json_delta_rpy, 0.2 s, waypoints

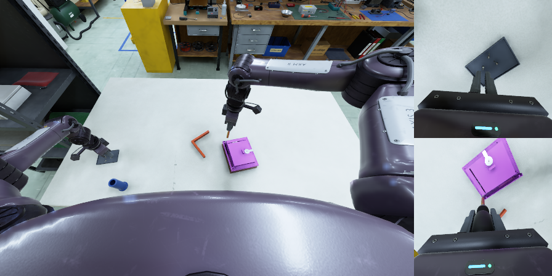R 506 -108 217, 0 0 -100, -96 29 0, 34. L 430 551 36, 0 0 -100, 55 83 0, 9. Base. Head 0 60. Camera 123 3 759, 50 0 -87, 0 -100 0

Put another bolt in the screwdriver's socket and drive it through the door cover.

{"right": {"position": {"x": -0.1, "y": 0.1, "z": 0.9}, "grip": 0.00}, "left": {"position": {"x": -0.7, "y": -0.9, "z": -4.4}, "rotation": {"roll": 0.0, "pitch": -0.1, "yaw": 0.0}}, "head": {"pan": 0.0, "tilt": 0.1}}
